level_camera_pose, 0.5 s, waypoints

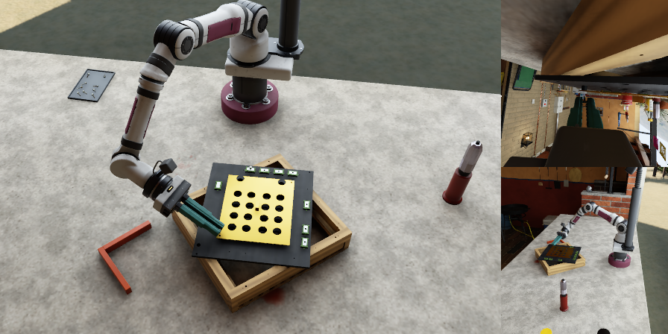R -72 868 627, 82 36 -45, 49 -1 87, 6. Camera 966, 0 73 68, 100 0 0
R482717407582536455549499587006

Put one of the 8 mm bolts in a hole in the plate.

R481719406582536455549499587000
